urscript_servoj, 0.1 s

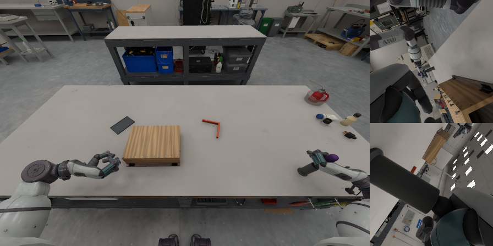R joints 10 24 54 84 114 -89 -170, 483 -671 144, 100 0 1, 0 100 8, 0, tips 48 76 129, 30 50 82, 8 50 81. L joints -9 34 25 115 117 -78 -164, 440 336 144, 80 -55 -24, 57 82 3, 1, tips 24 -43 133, 27 -73 135, 9 -54 93. Torso joints 507. Base. Head 0 50. Camera 174 0 713, 64 0 -77, 0 -100 0
servoj([0.1702, 0.4151, 0.9447, 1.4618, 1.9886, -1.5486, -2.9613]) # right
rq_move(255) # right
set_thumb([0.048, 0.076, 0.129]) # right
set_index([0.030, 0.050, 0.082]) # right
set_middle([0.008, 0.050, 0.081]) # right
servoj([-0.1592, 0.5988, 0.4333, 2.0126, 2.0384, -1.3692, -2.8603]) # left
rq_move(253) # left
set_thumb([0.024, -0.043, 0.133]) # left
set_index([0.027, -0.073, 0.135]) # left
set_middle([0.009, -0.054, 0.093]) # left
set_torso([0.507])
set_base([0.000, 0.000, 0.0000])
set_head([-0.0006, 0.8744])

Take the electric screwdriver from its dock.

servoj([0.1633, 0.4234, 0.9525, 1.5054, 1.9911, -1.5337, -2.9112]) # right
set_thumb([0.047, 0.080, 0.126]) # right
set_index([0.031, 0.057, 0.070]) # right
set_middle([0.008, 0.058, 0.074]) # right
servoj([-0.1581, 0.5988, 0.4318, 2.0115, 2.0378, -1.3690, -2.8603]) # left
rq_move(252) # left
set_base([0.000, 0.000, 0.0001])
